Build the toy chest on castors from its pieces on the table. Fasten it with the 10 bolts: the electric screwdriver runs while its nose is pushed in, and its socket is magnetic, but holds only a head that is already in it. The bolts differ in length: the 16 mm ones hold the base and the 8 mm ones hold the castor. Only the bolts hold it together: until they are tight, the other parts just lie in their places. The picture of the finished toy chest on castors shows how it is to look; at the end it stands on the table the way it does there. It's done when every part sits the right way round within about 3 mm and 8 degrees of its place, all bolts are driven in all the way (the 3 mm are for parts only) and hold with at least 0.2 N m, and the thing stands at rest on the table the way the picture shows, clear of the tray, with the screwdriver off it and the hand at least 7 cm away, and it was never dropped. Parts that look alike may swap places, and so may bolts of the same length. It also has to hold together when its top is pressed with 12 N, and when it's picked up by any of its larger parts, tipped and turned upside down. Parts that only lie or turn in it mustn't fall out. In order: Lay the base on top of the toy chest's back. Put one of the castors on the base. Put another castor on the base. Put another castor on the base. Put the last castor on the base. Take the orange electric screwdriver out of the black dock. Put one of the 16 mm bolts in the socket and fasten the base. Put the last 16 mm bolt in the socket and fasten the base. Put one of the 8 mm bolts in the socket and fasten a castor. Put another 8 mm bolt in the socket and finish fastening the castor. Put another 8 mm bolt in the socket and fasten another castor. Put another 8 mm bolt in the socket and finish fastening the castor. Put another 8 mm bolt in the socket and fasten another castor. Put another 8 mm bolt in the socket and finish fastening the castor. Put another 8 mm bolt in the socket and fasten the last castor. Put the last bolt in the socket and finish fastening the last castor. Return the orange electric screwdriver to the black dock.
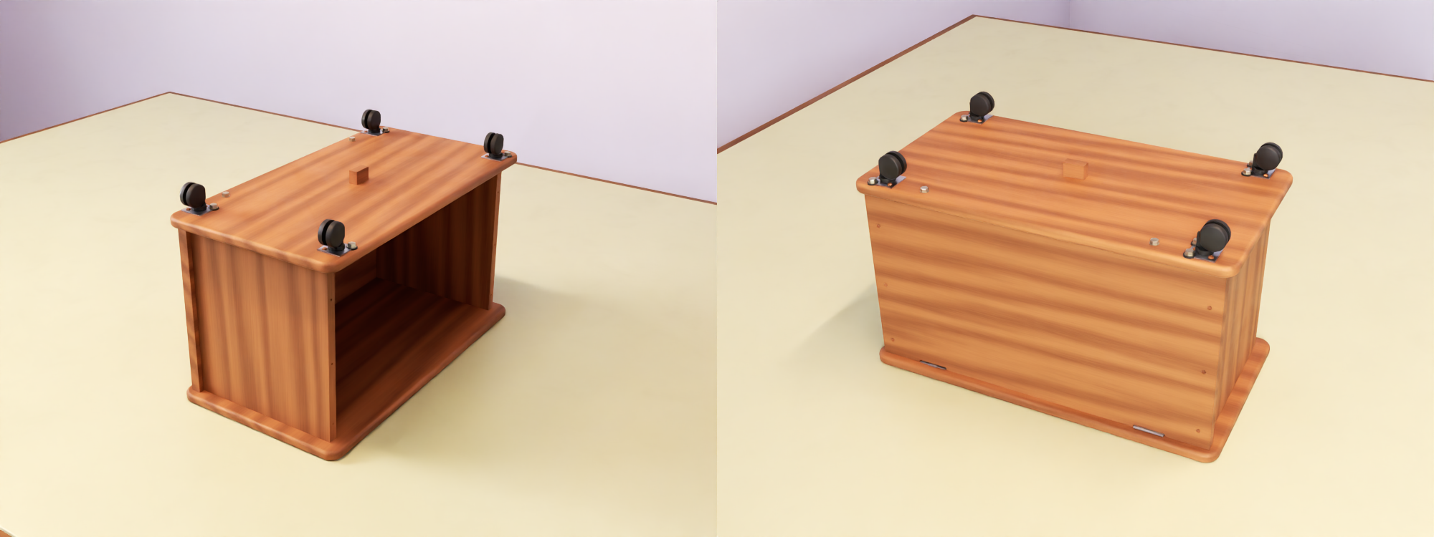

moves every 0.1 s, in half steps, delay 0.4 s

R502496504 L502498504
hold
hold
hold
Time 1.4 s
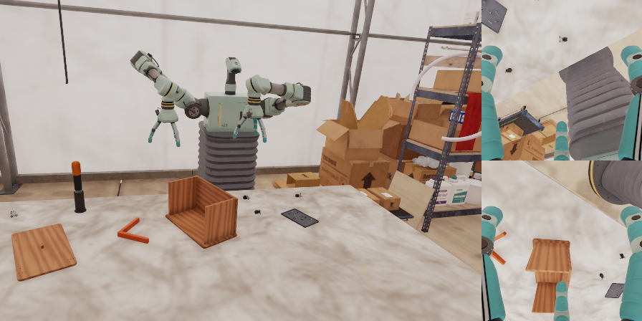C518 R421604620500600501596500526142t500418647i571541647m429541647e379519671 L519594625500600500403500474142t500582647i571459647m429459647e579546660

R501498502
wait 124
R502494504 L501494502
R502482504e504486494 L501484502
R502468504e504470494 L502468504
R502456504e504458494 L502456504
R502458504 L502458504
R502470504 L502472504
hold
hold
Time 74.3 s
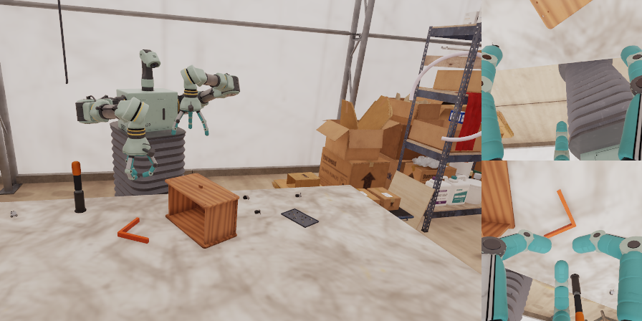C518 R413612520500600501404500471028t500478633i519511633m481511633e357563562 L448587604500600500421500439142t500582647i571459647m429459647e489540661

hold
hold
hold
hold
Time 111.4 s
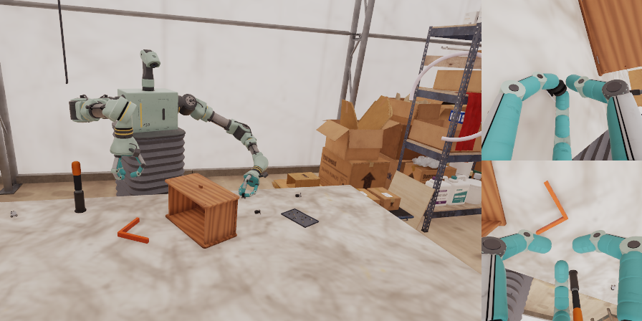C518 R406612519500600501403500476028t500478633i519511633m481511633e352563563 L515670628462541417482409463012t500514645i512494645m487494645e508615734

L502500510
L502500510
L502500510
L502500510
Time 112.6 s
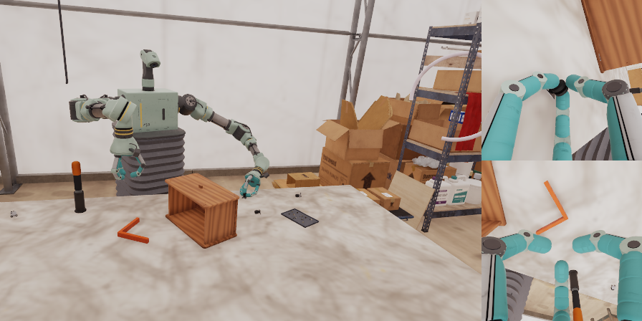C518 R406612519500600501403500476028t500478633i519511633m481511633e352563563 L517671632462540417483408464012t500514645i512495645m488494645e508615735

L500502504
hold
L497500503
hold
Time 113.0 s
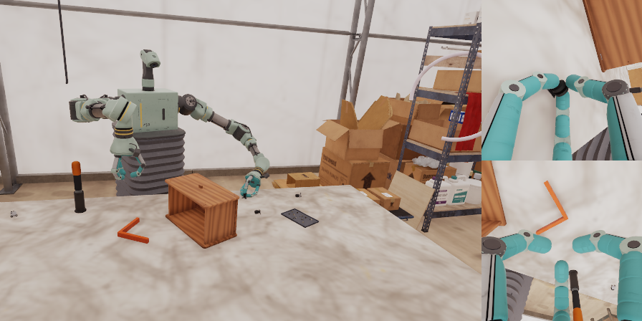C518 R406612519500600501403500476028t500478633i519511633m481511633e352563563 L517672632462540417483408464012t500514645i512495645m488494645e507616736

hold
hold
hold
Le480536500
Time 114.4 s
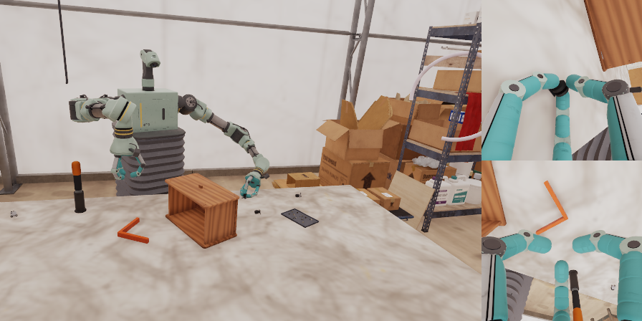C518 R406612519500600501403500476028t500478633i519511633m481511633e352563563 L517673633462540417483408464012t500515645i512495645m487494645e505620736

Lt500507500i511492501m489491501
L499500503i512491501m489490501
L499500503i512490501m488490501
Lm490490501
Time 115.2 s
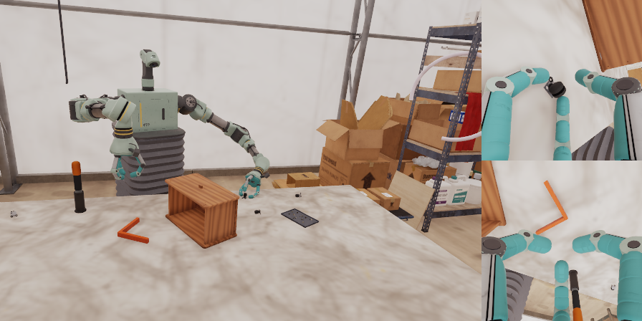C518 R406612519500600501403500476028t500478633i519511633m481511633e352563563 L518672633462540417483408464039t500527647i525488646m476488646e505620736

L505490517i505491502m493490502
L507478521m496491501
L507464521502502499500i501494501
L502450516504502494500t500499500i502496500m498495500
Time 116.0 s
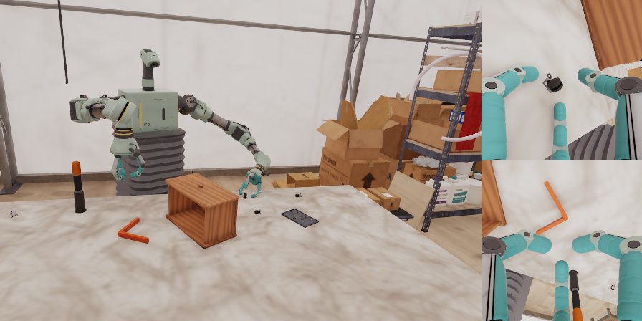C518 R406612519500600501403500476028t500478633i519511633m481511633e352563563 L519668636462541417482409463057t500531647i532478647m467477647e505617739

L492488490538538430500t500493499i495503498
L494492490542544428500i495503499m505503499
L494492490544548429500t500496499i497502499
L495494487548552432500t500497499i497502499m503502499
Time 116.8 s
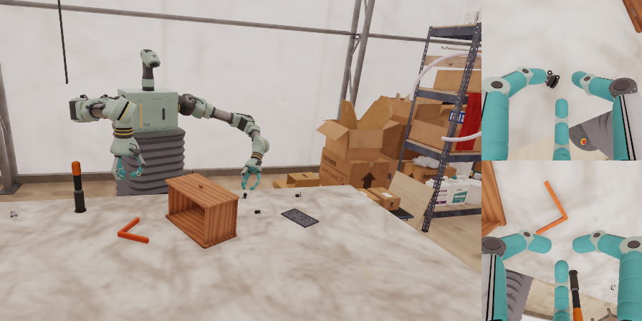C518 R406612519500600501403500476028t500478633i519511633m481511633e352563563 L517663635473579445430445455038t500522645i525486645m474485645e513601735

L496494491549552462500t500498500
L497494493540542472500t500498500i498501500m502501500
L496496495529528481500i498501500m502501500
L497496499i498501500
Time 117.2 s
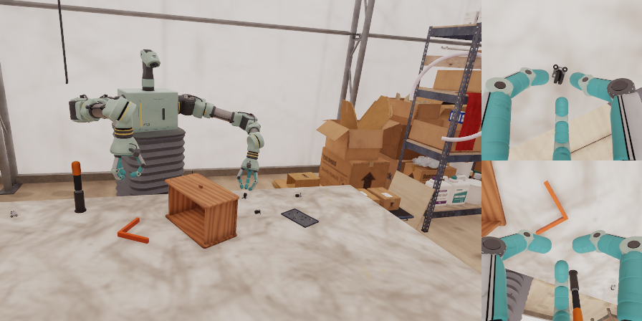C518 R406612519500600501403500476028t500478633i519511633m481511633e351562563 L517664633487596475407480471033t500520645i523487645m477487645e517596720

Li498501500m502501500
hold
L498498501500502500500i498501500
Lm502501500
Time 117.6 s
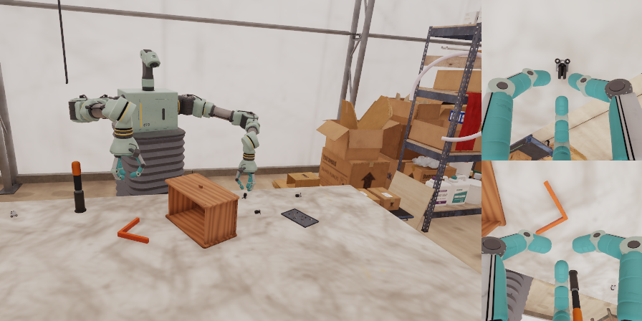C518 R406612518500600501403500476028t500478633i519511633m481511633e351562563 L517663633499600498401498490028t500518645i521488645m479488645e517591705

hold
hold
Lt500504501i501499501m500500501
hold
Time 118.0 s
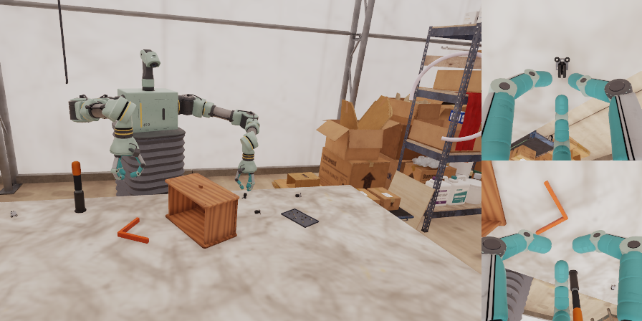C518 R406612519500600501403500476028t500478633i519511633m481511633e351562563 L517663633500600500400500491026t500518645i519489645m480489645e517590702

Lt500504501
Li500500501
hold
hold
hold
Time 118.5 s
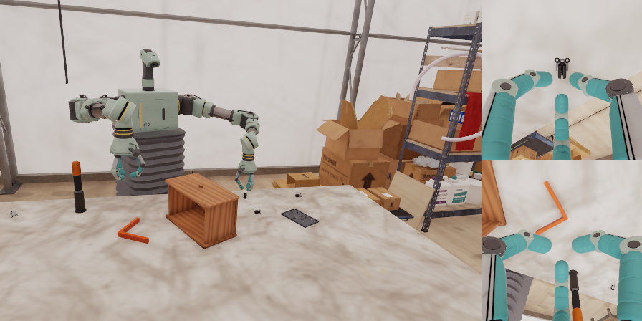C518 R406612519500600501403500476028t500478633i519511633m481511633e351562563 L517663633500600500400500492027t500520646i519489646m481489646e517591702

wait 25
L498500501
L499504503
L499514503500502500500
L498524505
L498532505
L497536503500502500500
L499534503
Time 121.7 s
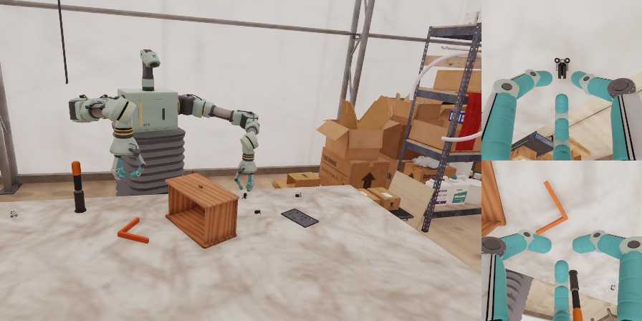C518 R406612519500600501403500476028t500478633i519511633m481511633e351562563 L517664633500600500400500492028t500522646i519489647m481489646e517591702

L499528503
L499522503
L498514501
hold
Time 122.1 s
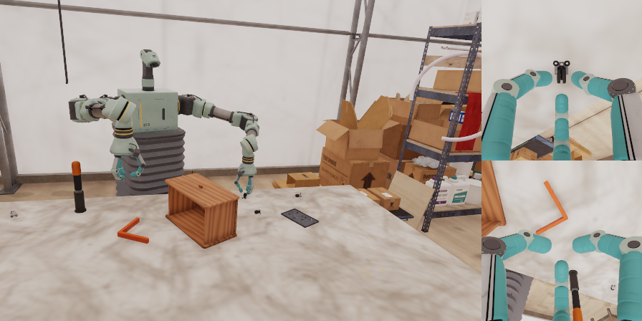C518 R406612519500600501403500476028t500478633i519511633m481511633e351562563 L517668633499600500400499493028t500522646i519489647m481489646e516593702

hold
hold
hold
hold
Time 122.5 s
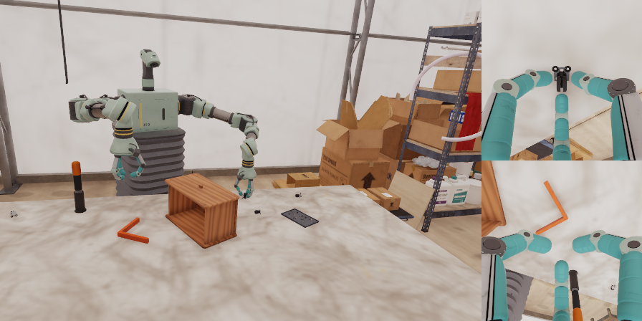C518 R406612519500600501403500476028t500478633i519511633m481511633e351562563 L517672633499600500400499493028t500522646i519489647m481489646e516595702

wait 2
Lt500499500i498501500m501500500e501492491
Li497502499m502501499
Lt500495499i493504497m507504498
Lt500494498i492505496m508505497
Li493504497
L499498503t500502501i504498502m497498502
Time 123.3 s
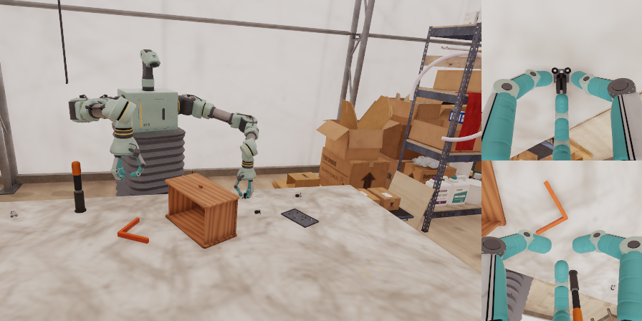C518 R406612519500600501403500476028t500478633i519511633m481511633e351562563 L517673633499600500400499493028t500522646i519489647m481489646e516595702

Li504498502m497498502
Lt500499500i499500500m501501500
Lt500495498i494504497m507504497
hold
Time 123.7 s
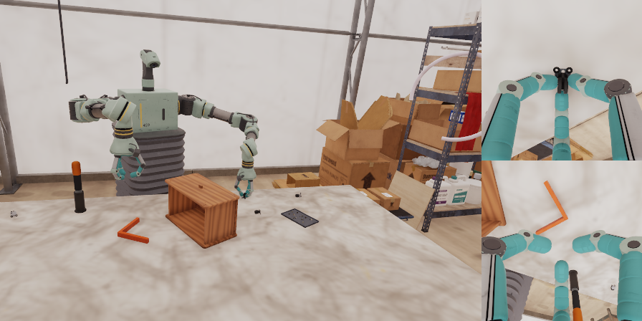C518 R406612519500600501403500476028t500478633i519511633m481511633e351563563 L517673633499600500400499493014t500517645i512493644m488493644e516594701

Lt500496499i495503498
hold
Lt500497499m502501499
Lt500496499
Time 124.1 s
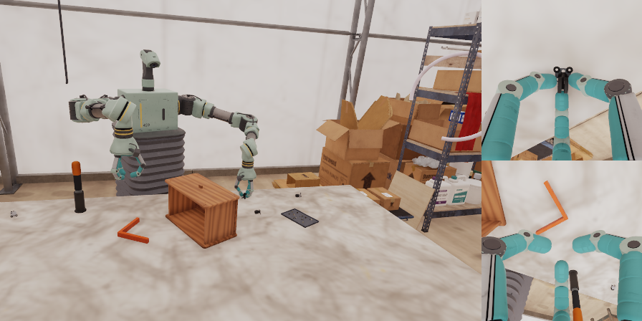C518 R406612519500600501403500476028t500478633i519511633m481511633e351563563 L517673633499600500400499493015t500517645i512493644m488493645e516594701

hold
Lt500498499i497502499m501501500
Lt500497498i496503498m503502499
Li496504498
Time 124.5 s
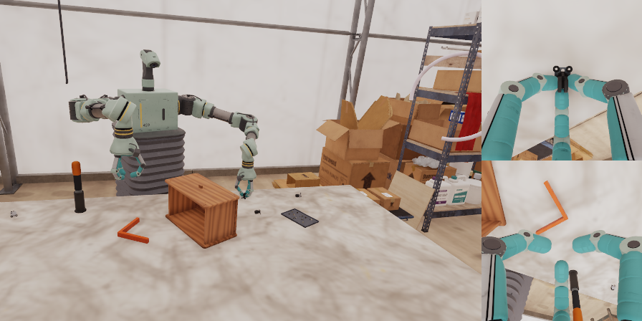C518 R406612519500600501403500476028t500478633i519511633m481511633e351563563 L517673633499600500400499493010t500515645i511494644m490494644e516594701

Lt500496499
hold
hold
hold
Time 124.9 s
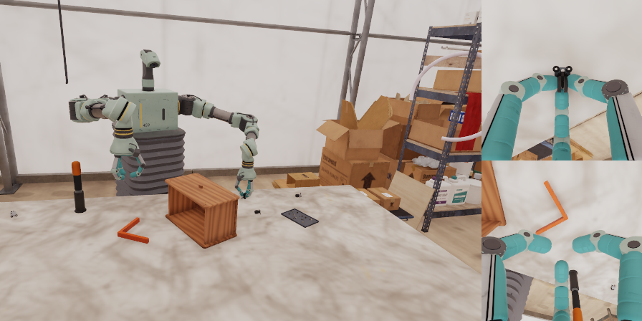C518 R406612519500600501403500476028t500478633i519511633m481511633e351563563 L517673633499600500400499493010t500515645i510493644m490494644e516594701

hold
Lt500496498
hold
hold
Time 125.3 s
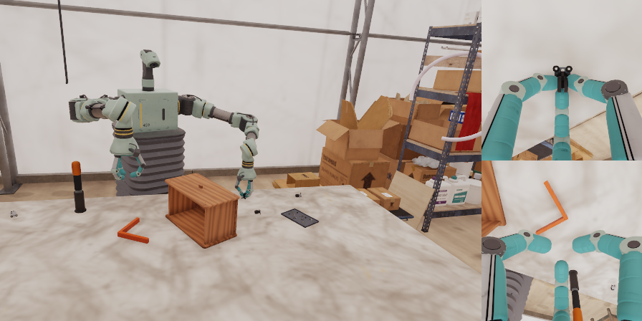C518 R406612519500600501403500476028t500478633i519511633m481511633e351563563 L517673633499600500400499493010t500515645i511494644m490494644e516594701

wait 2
Lm503501499
Li496504498
L498492501
L498486501
L498472501
L498456501
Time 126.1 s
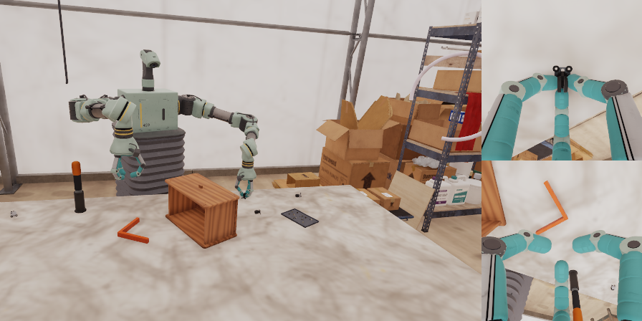C518 R406612519500600501403500476028t500478633i519511633m481511633e351563563 L517673633499600500400499493010t500514645i511494644m490494644e516594701

L496432502
L496408502
L491390499500496500500
L482380494500492500500
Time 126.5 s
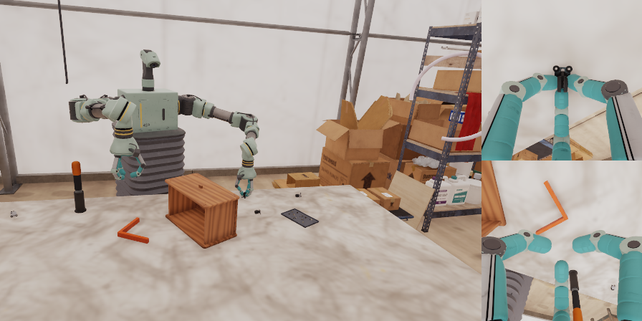C518 R406612519500600501403500476028t500478633i519511633m481511633e351563563 L517671633499600500400499493010t500515645i511494645m490494645e516594701

L464384482500482500500
L445394467500470500500
L422410448500458500500
L405424433502448499500
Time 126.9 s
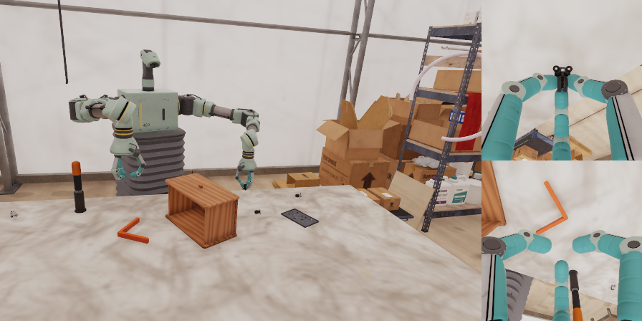C518 R406612519500600501403500476028t500478633i519511633m481511633e351563563 L517658633500600499400500493010t500514645i511494645m490494645e517587703

L393432425502440499500
L385436422500436500500
L383436423500436500500i495505497
L381436424500436500500
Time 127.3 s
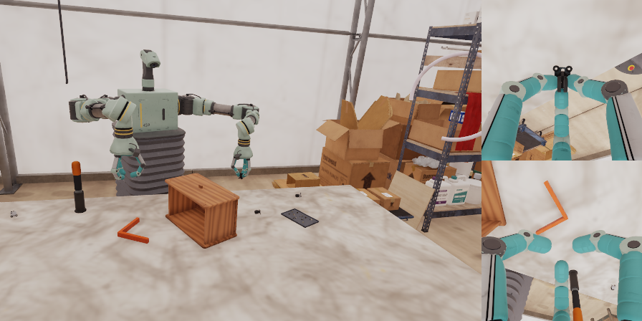C518 R406612519500600501403500476028t500478633i519511633m481511633e351563563 L509643628500600499403500478010t500514645i511494645m490494645e518580700

L381436424500436500500e449488387
L381438424500434500500
L383442423500434500500
L388442423500436500500
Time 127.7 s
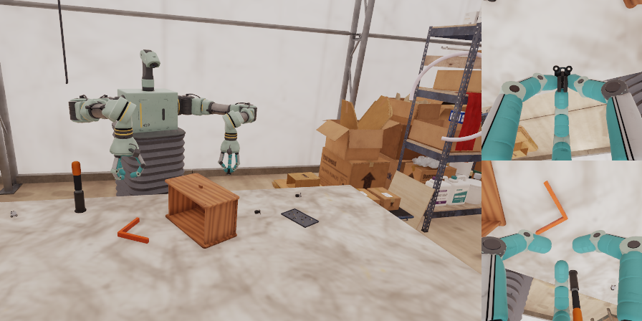C518 R406612518500600501403500476028t500478633i519511633m481511633e351563563 L493634616500600500415500448010t500515645i511494645m490494645e514577685

L396448428498440501500
L407462437498446501500i496505497
L425480451498458501500
L447496466500470500500
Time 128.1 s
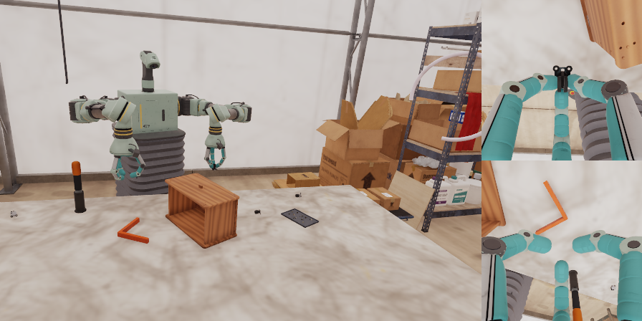C518 R406612518500600501403500476028t500478633i519511633m481511633e351563563 L475625603500600500437500422010t500515645i510494645m490494645e506574669

L468508481500482500500
L484514492
L495512498m502501499
L499508503498498501500
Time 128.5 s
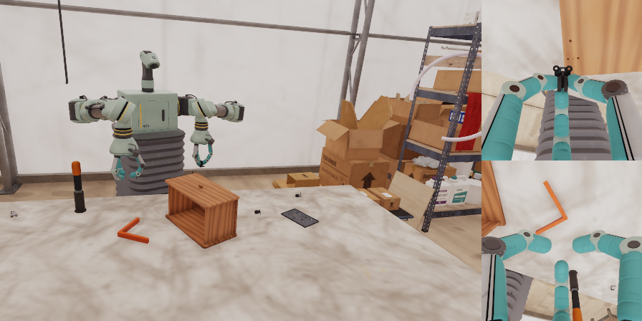C518 R405612518500600501403500476028t500478633i519511633m481511633e351563563 L462619593500600500460500408010t500515645i511494645m490494645e497572655

hold
hold
hold
L501496502500500500500
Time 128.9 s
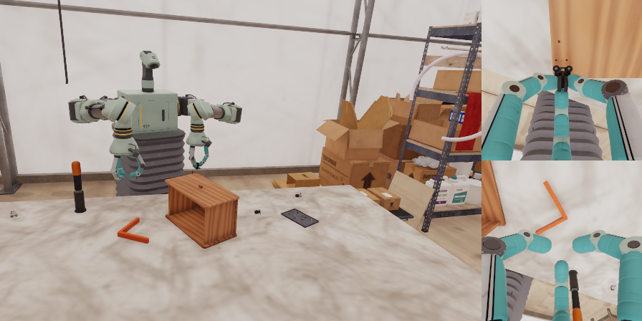C518 R405612518500600501403500476028t500478633i519511633m481511633e351563563 L459621591500600500466500406010t500515645i511494645m490494645e493573652

hold
hold
L499498503
Lm501501499
hold
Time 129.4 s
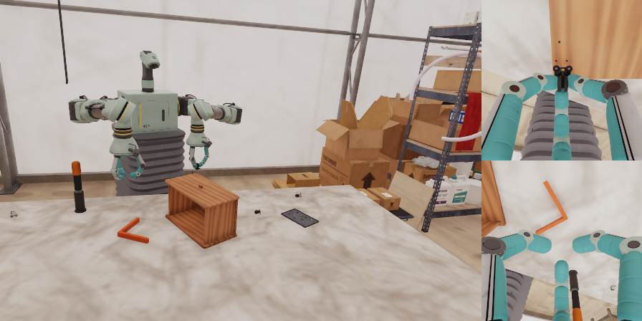C518 R405612518500600501403500476028t500478633i519511633m481511633e351563563 L459622591500600499466499406010t500515645i511494645m490494645e494574652

Li495504497
hold
hold
L500502504
L500508504500498500500i496505497
